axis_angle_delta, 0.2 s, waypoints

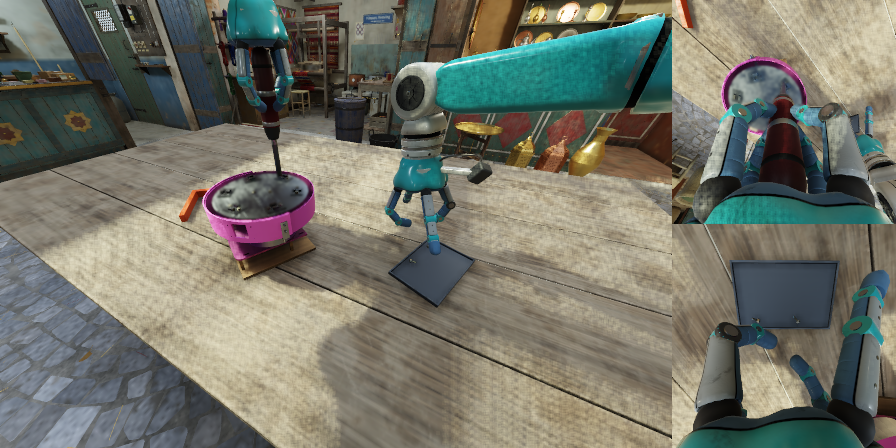R 508 -98 74, -14 -15 -98, -9 99 -14, 24, tips 0 -19 111, 91 0 113, 0 18 111, -97 0 108. L 570 177 259, 0 0 -100, 96 -30 0, 23, tips 0 18 122, 19 0 122, 0 -18 122, -16 0 122. Base. Head 7 37. Camera 162 11 321, 80 10 -60, 13 -99 0

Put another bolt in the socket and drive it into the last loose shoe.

right position: 0.0 0.0 0.0; thumb: 0.0 0.0 0.0; index: 0.3 0.0 -0.3; middle: 0.0 0.0 0.0; ring: 0.1 0.0 0.0
left position: 0.0 0.1 -0.6; rotation: 0.31 0.94 0.12 0.3; gripper: 0.8; thumb: 0.1 -2.4 -1.5; index: -3.5 0.2 -2.4; middle: 0.5 3.3 -2.4; ring: 3.2 0.2 -2.3
base: 0.0 0.0 0.0
head: -0.1 0.0
